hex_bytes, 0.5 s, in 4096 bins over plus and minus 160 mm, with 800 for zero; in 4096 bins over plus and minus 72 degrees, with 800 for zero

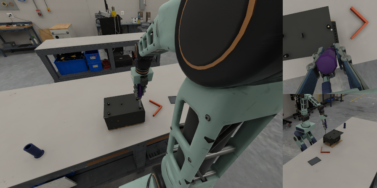R -11 404 489, -8 96 25, 95 0 32, 27. Base. Camera 691, 0 65 76, 100 0 0

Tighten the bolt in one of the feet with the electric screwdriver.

801802815800800800FF3800800800
